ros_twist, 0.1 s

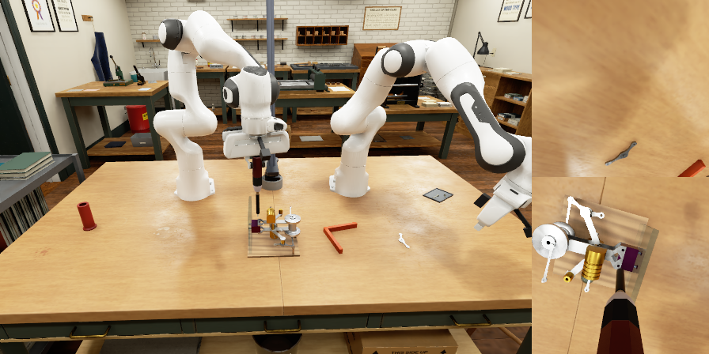R 422 -65 298, 0 -1 -100, 26 -97 1, 28. L 565 594 146, -11 -39 -92, 65 -73 23, 10. Camera 1300 -54 674, -90 2 -43, 2 100 -1

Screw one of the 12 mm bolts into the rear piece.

right_twist: {linear: {x: 0.000, y: 0.001, z: 0.000}, angular: {x: 0.00, y: 0.00, z: 0.00}}
right_gripper: {position: 0.000}
left_twist: {linear: {x: -0.108, y: 0.192, z: -0.033}, angular: {x: 0.15, y: -0.20, z: -0.42}}
left_gripper: {position: 0.010}
